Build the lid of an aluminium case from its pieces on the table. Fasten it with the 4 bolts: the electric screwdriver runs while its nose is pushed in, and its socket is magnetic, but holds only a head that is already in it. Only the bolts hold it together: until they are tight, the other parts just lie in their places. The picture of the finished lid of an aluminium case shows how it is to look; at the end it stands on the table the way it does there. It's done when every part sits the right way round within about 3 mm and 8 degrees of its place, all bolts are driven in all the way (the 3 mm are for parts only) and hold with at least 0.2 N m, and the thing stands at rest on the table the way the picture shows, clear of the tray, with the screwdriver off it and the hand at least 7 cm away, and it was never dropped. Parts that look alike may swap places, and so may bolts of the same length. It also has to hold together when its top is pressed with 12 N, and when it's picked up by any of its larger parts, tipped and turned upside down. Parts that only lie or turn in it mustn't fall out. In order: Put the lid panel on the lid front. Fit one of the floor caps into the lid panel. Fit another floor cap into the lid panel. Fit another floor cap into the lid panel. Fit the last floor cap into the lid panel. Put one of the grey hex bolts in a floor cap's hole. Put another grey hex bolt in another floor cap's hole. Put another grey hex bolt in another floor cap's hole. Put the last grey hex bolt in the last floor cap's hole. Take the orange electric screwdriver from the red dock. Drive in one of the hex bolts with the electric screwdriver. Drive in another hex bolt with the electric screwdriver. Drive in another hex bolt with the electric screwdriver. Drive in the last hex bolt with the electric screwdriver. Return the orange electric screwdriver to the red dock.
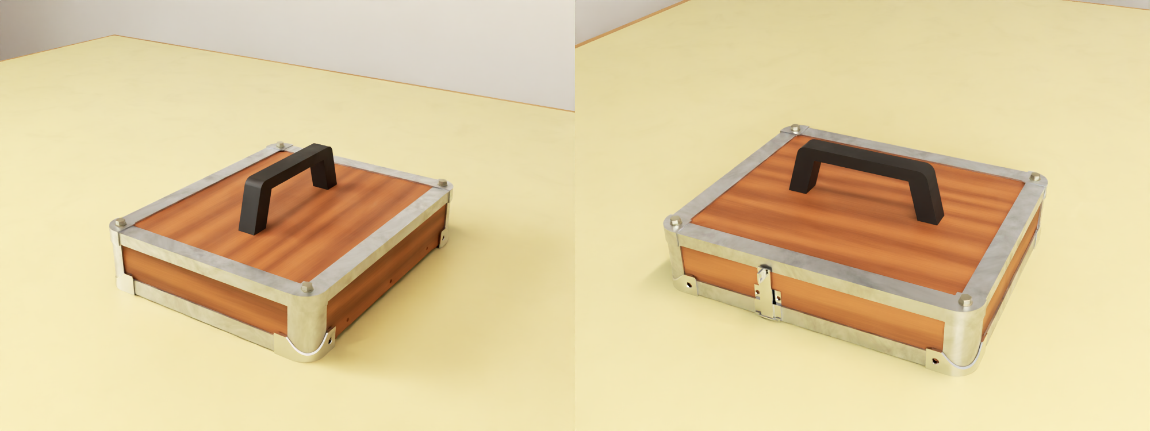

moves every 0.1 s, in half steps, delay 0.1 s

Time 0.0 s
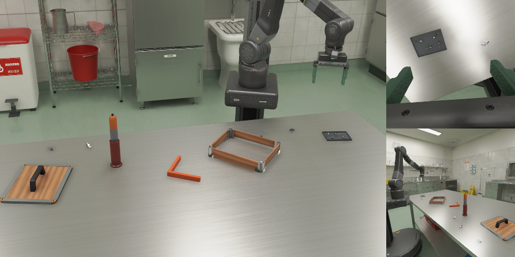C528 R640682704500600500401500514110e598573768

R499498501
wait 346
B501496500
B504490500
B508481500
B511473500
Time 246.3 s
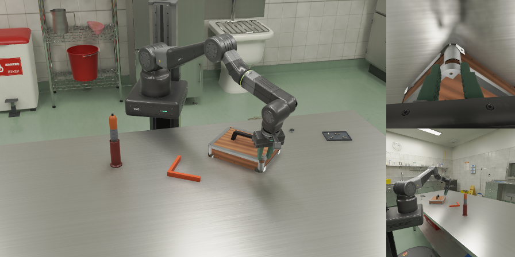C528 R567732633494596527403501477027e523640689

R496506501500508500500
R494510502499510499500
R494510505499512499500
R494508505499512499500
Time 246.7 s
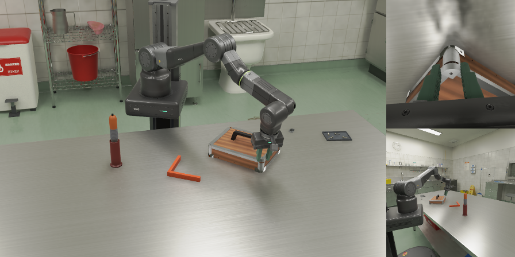C528 R566734633497596527401501483027e523639689

R496506504
R498504504500504500500
hold
hold
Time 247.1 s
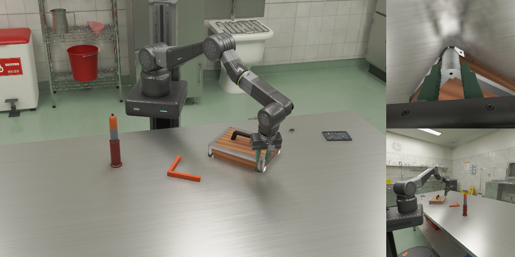C528 R566735633498596527401501488027e522638689

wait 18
R499500501500500500508
hold
hold
hold
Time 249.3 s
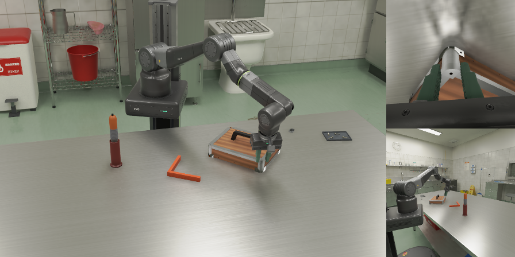C528 R566735633498596527401501488027e522639689

hold
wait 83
R497496503
R497492503
R500484503
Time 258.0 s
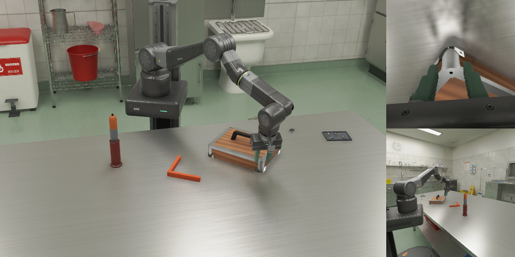C528 R566735633498596527401501488035e522638689

R504476507
R509470519
R519468537500498500500
R528470555501496501504
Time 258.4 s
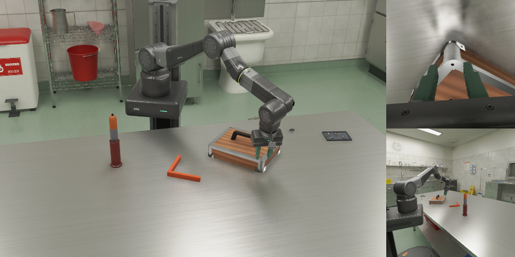C528 R567731636498596527401501488035e523634692

R540476575504496502500
R543480585504496502500
R546486588503496500500
R546488588504496499500
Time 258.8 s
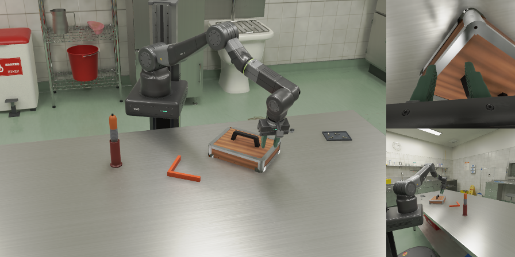C528 R576726651496596529401500485039e527627701

R545492586506494500500
R543494587504494502500
R542498589504496502503
R540498590506496500500
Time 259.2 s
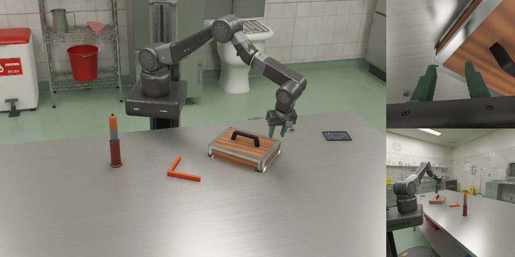C528 R586725670494595532402500481039e533624711

R542498589506496500500
R547498589503496500500
R548504593503496500496
R547512595506494500500
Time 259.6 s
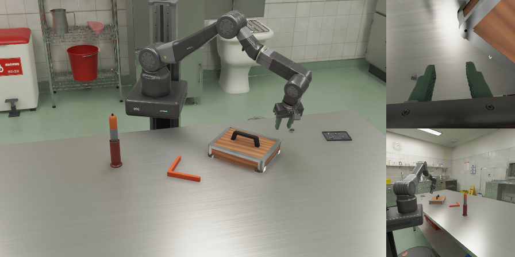C528 R595725686493594534402500479042e537624718

R546522593
R546532588504496502506
R544542579503496500500
R537550569504496499500
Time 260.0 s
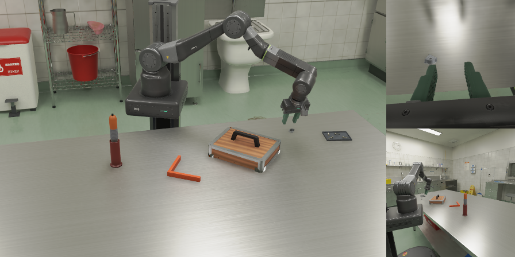C528 R607731708490592537403500475038e545630730

R524548554
R514542536503498500500
R507526520
R504516510
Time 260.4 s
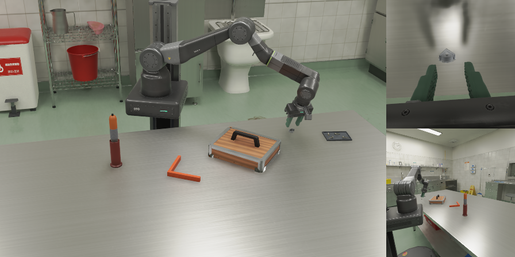C528 R612741718489592539404500473038e549637733

hold
hold
R499500501
hold
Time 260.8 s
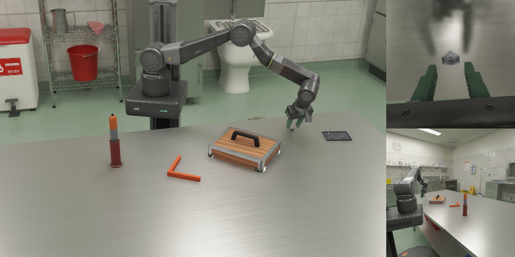C528 R612742719490592539404501473038e550637733

hold
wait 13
R497502500
R497506500
R497512500497500500500
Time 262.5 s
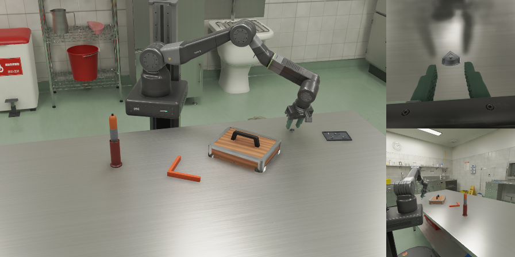C528 R612743719490592539404501473038e550638733

R497516500
R497518500
R497516500497502500500
R497510500
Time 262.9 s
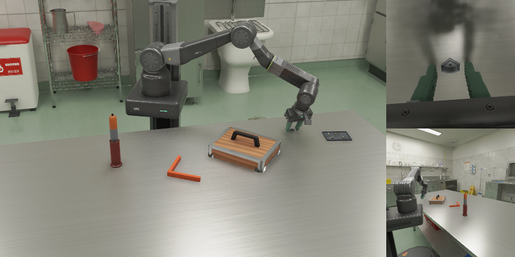C528 R612747719490592538404500473038e551639733

R497502503500500500500
hold
hold
R499500499500500500497
hold
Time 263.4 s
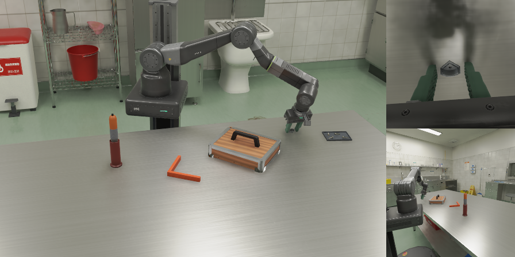C528 R612748719490592537404500473038e551640734

hold
hold
hold
R499498501499500499497
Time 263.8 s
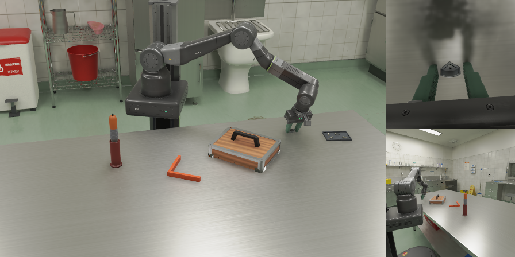C528 R612748719489592537404500473035e551640733

hold
R499498501500500500497
hold
R497498500500500500497
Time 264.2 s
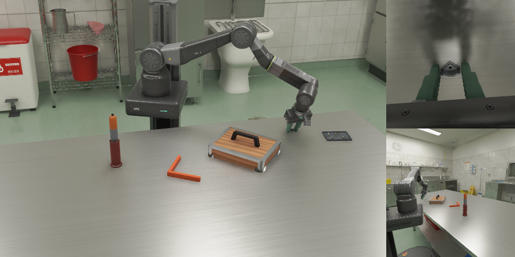C528 R612748719490592537404500473029e551640734

R497498500
hold
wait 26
R497496500
R497490500
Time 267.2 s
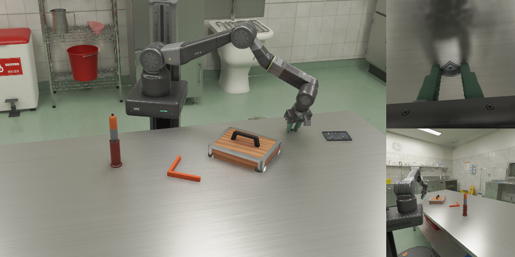C528 R612748719490592537404500473028e551639734

R497484500
R497478500497502500500
R499478501490504501500
R499482501484506501500
